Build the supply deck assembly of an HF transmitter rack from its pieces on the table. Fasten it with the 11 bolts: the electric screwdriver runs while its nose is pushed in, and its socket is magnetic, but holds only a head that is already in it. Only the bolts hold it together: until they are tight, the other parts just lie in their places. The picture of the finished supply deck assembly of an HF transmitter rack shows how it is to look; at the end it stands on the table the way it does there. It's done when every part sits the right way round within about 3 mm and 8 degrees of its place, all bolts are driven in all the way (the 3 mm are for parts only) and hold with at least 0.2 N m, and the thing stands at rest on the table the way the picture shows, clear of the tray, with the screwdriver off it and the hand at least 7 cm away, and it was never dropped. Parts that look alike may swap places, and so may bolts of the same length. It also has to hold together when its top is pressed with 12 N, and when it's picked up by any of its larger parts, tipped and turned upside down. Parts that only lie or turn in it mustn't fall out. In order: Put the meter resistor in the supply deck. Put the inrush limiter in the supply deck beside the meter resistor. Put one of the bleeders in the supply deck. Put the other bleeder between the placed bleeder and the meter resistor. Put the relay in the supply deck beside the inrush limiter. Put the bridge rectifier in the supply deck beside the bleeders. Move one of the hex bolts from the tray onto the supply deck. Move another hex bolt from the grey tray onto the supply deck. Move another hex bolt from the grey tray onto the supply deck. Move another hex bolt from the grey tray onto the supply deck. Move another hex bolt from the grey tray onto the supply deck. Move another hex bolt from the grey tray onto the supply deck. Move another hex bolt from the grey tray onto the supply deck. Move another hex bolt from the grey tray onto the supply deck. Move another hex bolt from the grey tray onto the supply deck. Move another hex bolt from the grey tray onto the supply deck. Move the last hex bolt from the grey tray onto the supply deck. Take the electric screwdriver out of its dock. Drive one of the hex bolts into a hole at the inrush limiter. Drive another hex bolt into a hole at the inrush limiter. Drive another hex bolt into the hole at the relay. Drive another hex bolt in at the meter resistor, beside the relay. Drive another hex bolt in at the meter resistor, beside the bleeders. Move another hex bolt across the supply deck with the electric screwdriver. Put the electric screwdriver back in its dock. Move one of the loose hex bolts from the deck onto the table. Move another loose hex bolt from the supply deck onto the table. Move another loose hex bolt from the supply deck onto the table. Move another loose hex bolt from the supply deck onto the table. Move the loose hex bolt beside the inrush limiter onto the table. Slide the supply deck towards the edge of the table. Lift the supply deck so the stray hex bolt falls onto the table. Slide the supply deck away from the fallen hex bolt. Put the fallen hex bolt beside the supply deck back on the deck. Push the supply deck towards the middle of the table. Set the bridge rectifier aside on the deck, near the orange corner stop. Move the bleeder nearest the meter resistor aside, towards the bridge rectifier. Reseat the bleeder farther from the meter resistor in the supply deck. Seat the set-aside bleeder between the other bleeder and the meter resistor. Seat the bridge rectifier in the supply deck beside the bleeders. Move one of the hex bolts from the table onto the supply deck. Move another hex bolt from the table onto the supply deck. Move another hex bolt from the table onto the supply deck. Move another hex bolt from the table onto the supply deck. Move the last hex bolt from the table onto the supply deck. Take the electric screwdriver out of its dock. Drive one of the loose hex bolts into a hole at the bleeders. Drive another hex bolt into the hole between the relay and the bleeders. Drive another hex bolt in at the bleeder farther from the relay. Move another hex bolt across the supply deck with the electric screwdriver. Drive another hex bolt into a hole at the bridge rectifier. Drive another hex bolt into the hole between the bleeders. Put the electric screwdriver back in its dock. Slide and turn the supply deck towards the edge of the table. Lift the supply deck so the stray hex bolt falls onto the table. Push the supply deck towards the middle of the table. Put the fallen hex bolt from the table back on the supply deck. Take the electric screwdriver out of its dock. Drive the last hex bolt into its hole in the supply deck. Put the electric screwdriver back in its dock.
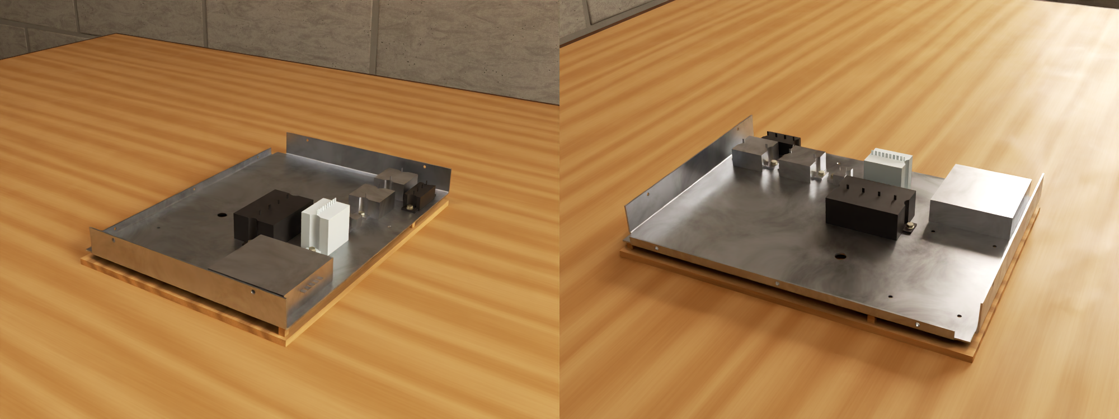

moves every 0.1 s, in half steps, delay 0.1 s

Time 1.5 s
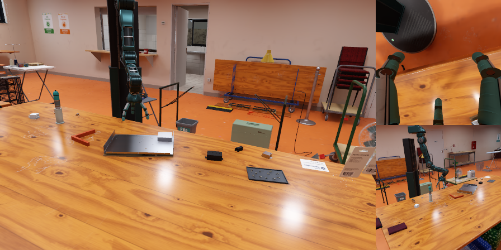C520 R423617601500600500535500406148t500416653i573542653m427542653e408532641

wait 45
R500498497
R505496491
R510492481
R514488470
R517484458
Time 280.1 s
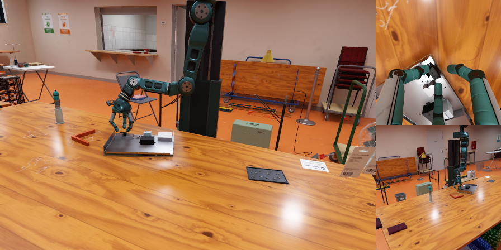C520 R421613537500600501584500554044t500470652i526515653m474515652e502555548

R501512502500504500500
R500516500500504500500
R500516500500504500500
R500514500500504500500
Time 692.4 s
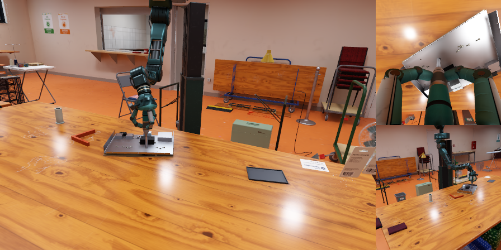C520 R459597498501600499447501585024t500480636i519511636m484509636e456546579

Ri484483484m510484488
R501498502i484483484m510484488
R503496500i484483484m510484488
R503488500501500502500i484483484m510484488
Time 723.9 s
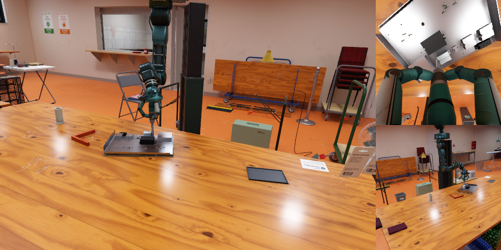C520 R461595528498600499447500585024t500480636i519511636m483510636e459556607

Ri484483483m510484491
Rt500515490i484483482m510484490
R500502500i484483483m510484491
R500500500t500514490i484483482m510484490
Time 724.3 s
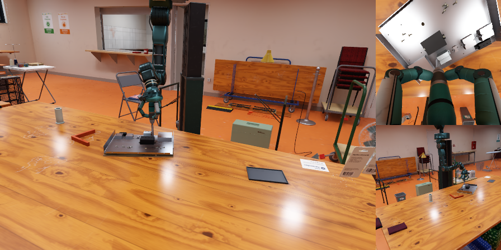C520 R461595528498600499447500585024t500480636i519511636m483510636e459556607

R501498502i484483482m510484490
R503496500t500515490i484483483m510484491
R503496500i484483483m510484491
R503496500i484483482m510484490
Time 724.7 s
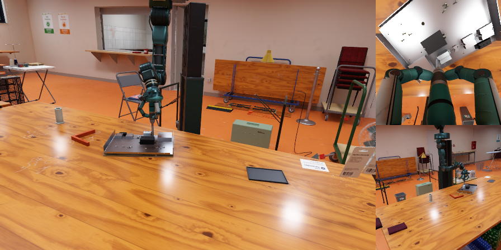C520 R462595528498600499447500585024t500480636i518511636m483510636e459556607

Rt500515489i484483483m510484490
Ri484483483m510484490
Ri484483483m510484490
Ri484483483m510484490
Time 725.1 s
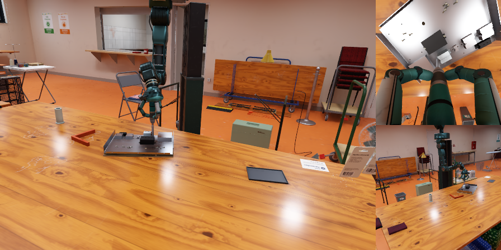C520 R462595528498600499447500585024t500480636i518511636m483510636e459556607

Ri484483483m510484490
Ri484483483m510484490
Ri484483483m510484490
Ri484483483m510484490
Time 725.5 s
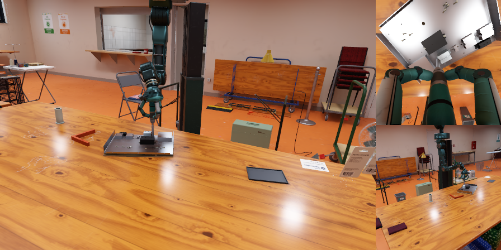C520 R462595528498600499447500585024t500480636i518511636m483510636e459556607

Ri484483483m510484490
Ri484483483m510484490
Ri484483483m510484490
R500500497i484483483m510484490
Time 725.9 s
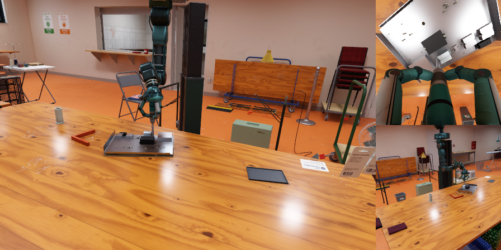C520 R462595528498600499447500585024t500480636i518511636m483510636e459556607

R499500496i484483483m510484490
R499500496i484483483m510484490
Ri484483483m510484490
R499500498i484483483m510484490
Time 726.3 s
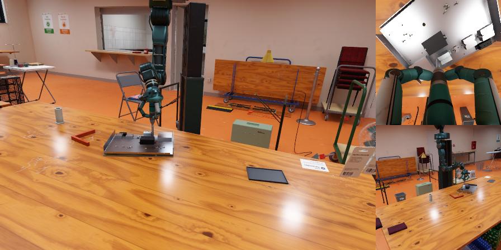C520 R462595527498600499447500585024t500480636i518511636m483510636e459555606

Ri484483483m510484490
Ri484483483m510484490
Ri484483483m510484490
Ri484483483m510484490
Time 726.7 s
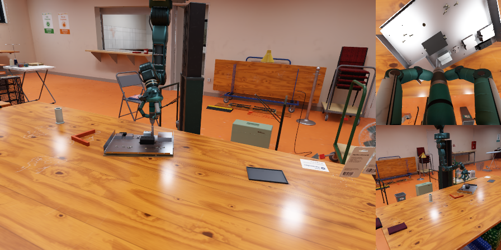C520 R462595527498600499447500585024t500480636i518511636m483510636e459555606

Ri484483483m510484490
Ri484483483m510484490
Ri484483483m510484490
R497498500i484483483m510484490
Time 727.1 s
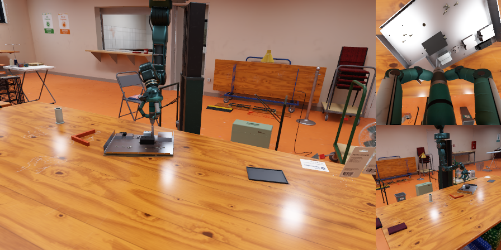C520 R462595527498600499447500585024t500480636i518511636m483510636e459555606

R494498499i484483483m510484490
R494498499t500515490i484483483m510484490
Ri484483483m510484490
R497500500i484483483m510484490
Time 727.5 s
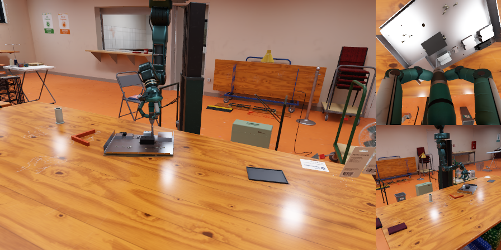C520 R461595527498600499447500585024t500480636i518511636m483510636e459555606

R497500500i484483483m510484490
R496500498i484483483m510484490
Ri484483483m510484490
R496502501i484483483m510484490
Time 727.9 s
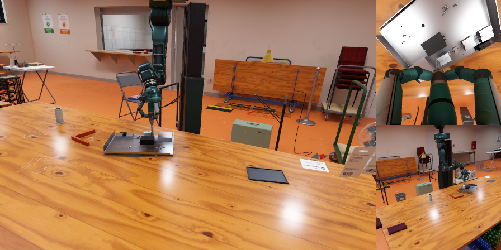C520 R461595527499600499447500585024t500480636i518511636m483510636e459555605

R498502501i484483483m510484490
R501502502t500514490i484483482m510484490
Ri484483482m510484490
R501502502i484483482m510484490
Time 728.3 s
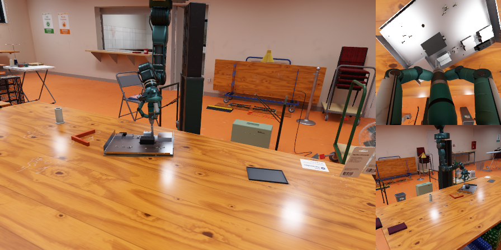C520 R461595527499600499447500585024t500480636i519511636m483510636e459555606

R501502502t500515490i484483483m510484490
Ri484483483m510484490
Ri484483483m510484491
Rt500514491i484483483m510484491
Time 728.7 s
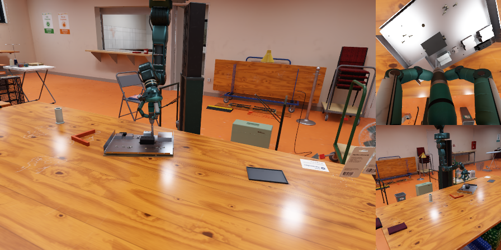C520 R461595527498600499447500585024t500480636i519511636m483510636e459555606

Ri484483483m510484491
R500502500t500515490i484483482m510484490
Ri484483483m510484490
R500500500i484483482m510484490
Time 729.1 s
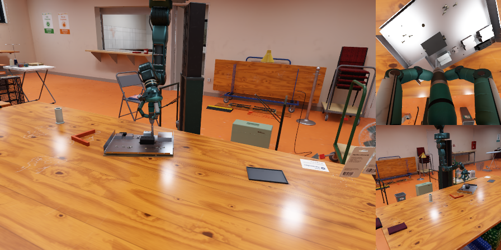C520 R461595527498600499447500585024t500480636i519511636m483510636e459555606

Rt500514491i484483483m510484491
R503498500i484483482m510484490
R503494500t500515490i484483483m510484490
R504494502t500516489i484483483m510484490
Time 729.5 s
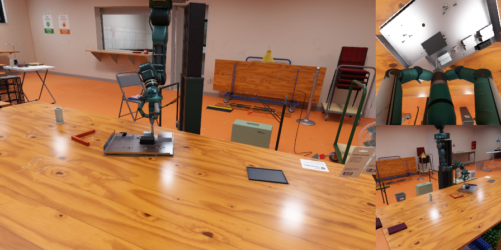C520 R461595527498600499447500585024t500480636i518511636m483510636e459555606

Ri484483483m510484490
Rt500515490i484483483m510484490
Ri484483483m510484490
Rt500515489i484483483m510484490
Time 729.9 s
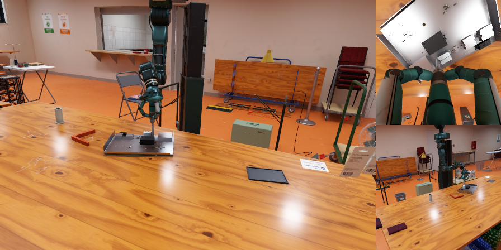C520 R462594528498600499447500585024t500480636i518511636m483510636e459555606

Ri484483483m510484490
Ri484483483m510484490
Ri484483483m510484490
Ri484483483m510484490
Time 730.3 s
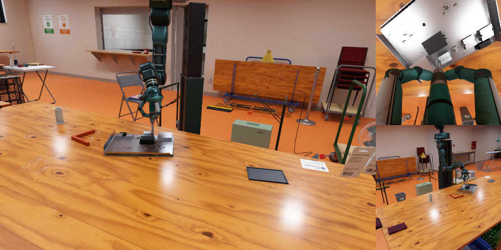C520 R462594528498600499447500585024t500480636i518511636m483510636e459555606

Ri484483483m510484490
Ri484483483m510484490
Ri484483483m510484490
Ri484483483m510484490
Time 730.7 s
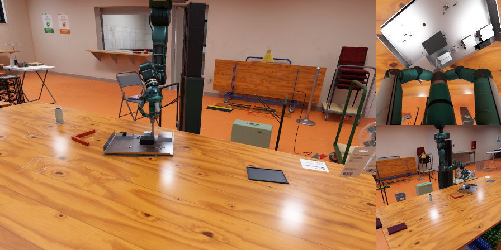C520 R462594528498600499447500585024t500480636i518511636m483510636e459555606

Ri484483483m510484490
Ri484483483m510484490
Ri484483483m510484490
Ri484483483m510484490
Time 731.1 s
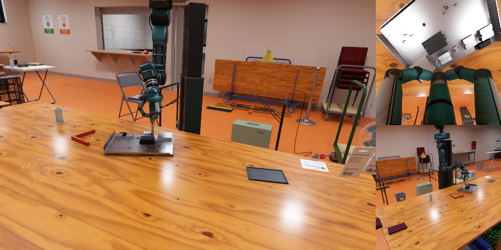C520 R462594528498600499447500585024t500480636i518511636m483510636e459555606

Ri484483483m510484490
Ri484483483m510484490
Ri484483483m510484490
Ri484483483m510484490
Ri484483483m510484490
Ri484483483m510484490
Ri484483483m510484490
Ri484483483m510484490
Ri484483483m510484490
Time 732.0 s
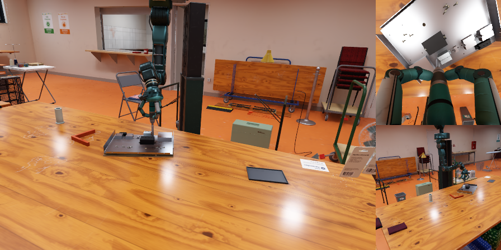C520 R462594528498600499447500585024t500480636i518511636m483510636e459555606

Ri484483483m510484490
Ri484483483m510484490
Ri484483483m510484490
Ri484483483m510484490
Ri484483483m510484490
Ri484483483m510484490
Ri484483483m510484490
Ri484483483m510484490
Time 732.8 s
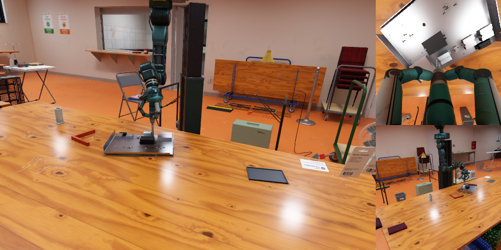C520 R462594528498600499447500585024t500480636i518511636m483510636e459555606

Ri484483483m510484490
Ri484483483m510484490
Ri484483483m510484490
Ri484483483m510484489
Ri484483483m510484489
Ri484483483m510484489
Ri484483483m510484489
Ri484483483m510484489
Ri484483483m510484489
Ri484483483m510484489
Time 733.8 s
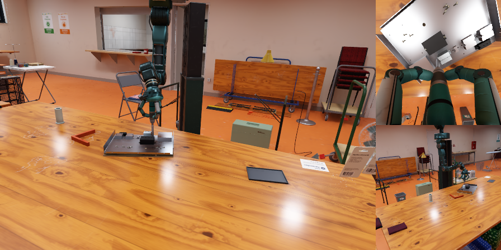C520 R462594528498600499447500585024t500480636i518511636m483510636e459555606

Ri484483483m510484489
Ri484483483m510484489
Ri484483483m510484489
Ri484483483m510484489
Ri484483483m510484489
Ri484483483m510484489
Ri484483483m510484489
Ri484483483m510484489
Ri484483483m510484489
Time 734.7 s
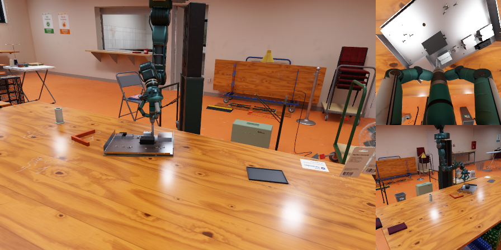C520 R462594528498600499447500585024t500480636i518511636m483510636e459555606

Ri484483483m510484489
Ri484483483m510484489
Ri484483483m510484489
Ri484483483m510484489
Ri484483483m510484489
Ri484483484m510484490
Ri484483484m510484490
Ri484483484m510484490
Ri484483484m510484490
Ri484483484m510484490
Ri484483484m510484490
Ri484483484m510484490
Ri484483484m510484490
